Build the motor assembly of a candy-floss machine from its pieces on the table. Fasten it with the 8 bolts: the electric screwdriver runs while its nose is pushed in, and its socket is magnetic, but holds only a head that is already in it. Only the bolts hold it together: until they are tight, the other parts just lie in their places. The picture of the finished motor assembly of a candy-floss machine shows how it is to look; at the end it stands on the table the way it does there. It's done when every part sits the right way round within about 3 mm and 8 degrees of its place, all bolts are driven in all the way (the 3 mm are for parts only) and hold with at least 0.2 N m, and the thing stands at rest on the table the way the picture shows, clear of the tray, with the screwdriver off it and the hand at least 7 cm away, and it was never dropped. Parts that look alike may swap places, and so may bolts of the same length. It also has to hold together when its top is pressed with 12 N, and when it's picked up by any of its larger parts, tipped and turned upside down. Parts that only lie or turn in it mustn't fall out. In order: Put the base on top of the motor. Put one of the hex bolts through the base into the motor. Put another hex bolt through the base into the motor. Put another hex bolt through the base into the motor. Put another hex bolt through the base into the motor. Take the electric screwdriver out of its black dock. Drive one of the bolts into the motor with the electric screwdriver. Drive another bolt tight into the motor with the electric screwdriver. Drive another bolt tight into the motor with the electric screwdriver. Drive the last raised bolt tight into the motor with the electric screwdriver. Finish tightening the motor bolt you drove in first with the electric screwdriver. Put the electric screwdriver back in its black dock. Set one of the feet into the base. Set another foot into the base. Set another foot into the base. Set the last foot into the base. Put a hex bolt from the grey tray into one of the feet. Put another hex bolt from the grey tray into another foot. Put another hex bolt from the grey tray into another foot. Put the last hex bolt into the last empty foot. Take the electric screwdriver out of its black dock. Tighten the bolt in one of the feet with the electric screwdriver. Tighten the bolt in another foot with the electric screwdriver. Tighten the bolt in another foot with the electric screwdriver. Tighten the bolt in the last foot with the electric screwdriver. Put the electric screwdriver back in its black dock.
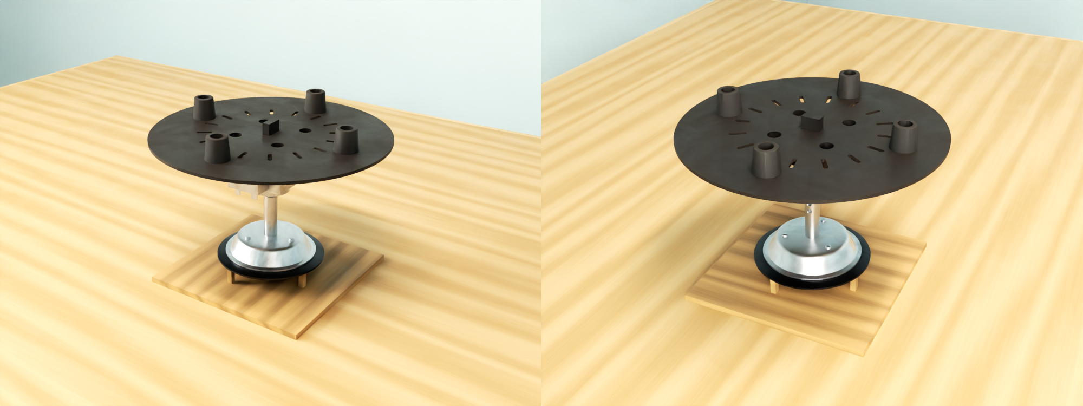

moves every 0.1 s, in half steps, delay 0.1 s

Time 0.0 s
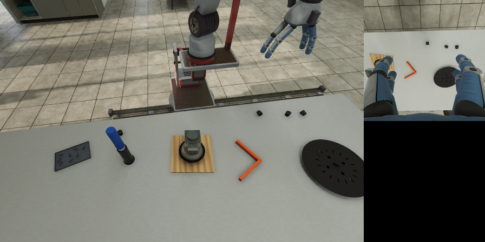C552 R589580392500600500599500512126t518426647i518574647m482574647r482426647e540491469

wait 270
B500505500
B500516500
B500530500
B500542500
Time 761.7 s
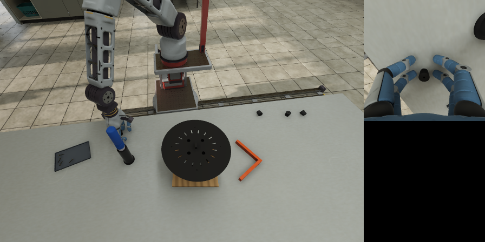C552 R422665364503600499478500402032t518477647i518524647m482525647r482476646e446526414

Rt500506500i500489500m500489500r500510500
Rt500506500i500495500m500495500r500505500
Rt500505500i500495500m500495500r500505500
Rt500503499i500497499m500496499r500504499
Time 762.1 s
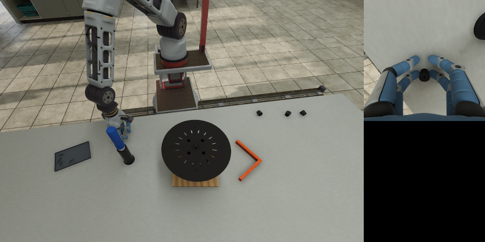C552 R422665364503600499478500402015t518485647i518516647m482517647r482482647e446526414

Rt500504498i500493497m500492497r500508497
Rt500503498m500492497r500508497
Rm500492497r500508497
Rm500492497
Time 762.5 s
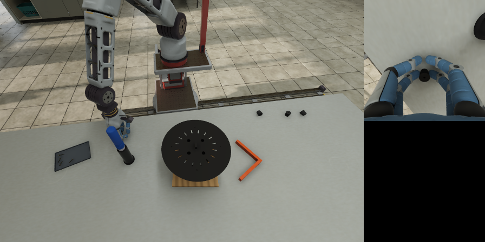C552 R422665364503600499478500402004t518489645i518509644m482516647r482483647e446526414

hold
hold
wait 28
R497496501498500492500
R496490503496500482500
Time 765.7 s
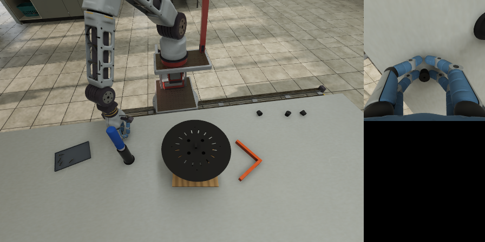C552 R423665364503600499478500402004t518489645i518509644m482516646r482483647e445526414

R494488503494500469500
R494490503490500460500
R490490501488500452500
R489492503487500445500
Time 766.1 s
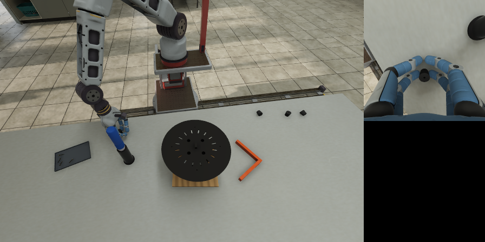C552 R422662364527596494478500403004t518489645i518509644m482516646r482483647e435529417

R487494502485500441500
R486496504485500441500
R486500504485500441500
R487502502486500439500
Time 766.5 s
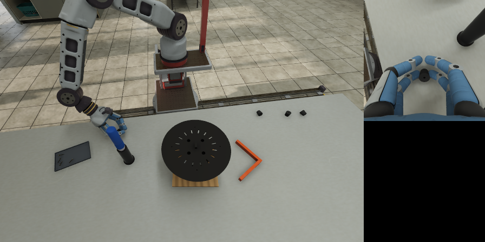C552 R420660364564575485478500402004t518489645i518509644m482516646r482483647e419543418

R487504502486500444500
R489506503487502449500
R494508503491502458500
R494510503494500467500
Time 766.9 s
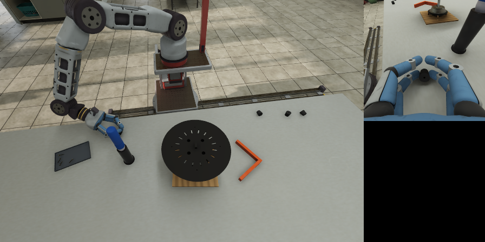C552 R418660365588543479477500403004t518489645i518509644m482516646r482483647e407562418

R497508501495500476500
R497510501496500486500
R500506500
hold
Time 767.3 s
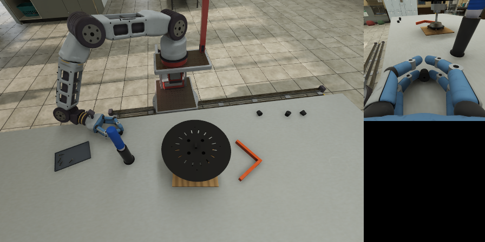C552 R418661365593529478477499403004t518489645i518509644m482516646r482483646e405570418

Rt500497500i500503501m500496498r500505498
Rt500491501i500510502m500503499r500498499
Rt500487502i500516503m500509500r500493500
Rt500488502i500514502m500510501r500491501
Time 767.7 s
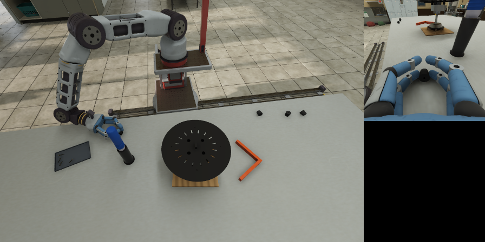C552 R418661365593529478477499403015t518483645i518514645m482518646r482482646e405570418

Rt500493501r500493501
Rm500503500
Rm500501500r500499500
hold
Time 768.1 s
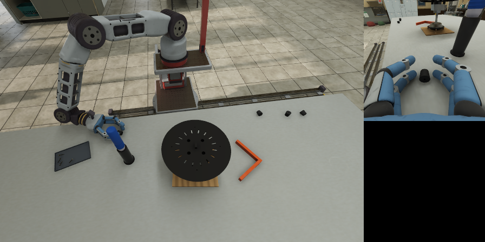C552 R418662365593529478477500403036t518474647i518526647m482526646r482474647e405570418

R501498498502500508500
R504498497506500522500
R507496499508500534500
R510494499511500543500
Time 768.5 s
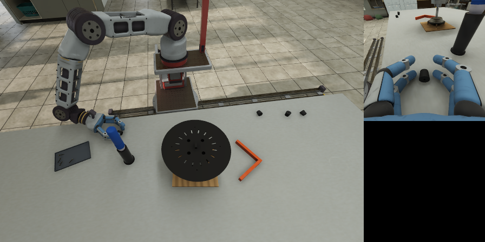C552 R419662365588543479477500403036t518474647i518526647m482526646r482474647e408562418

R511492497513500551500
R511494497513500558500
R513492498514500561500
R514492496516500562500
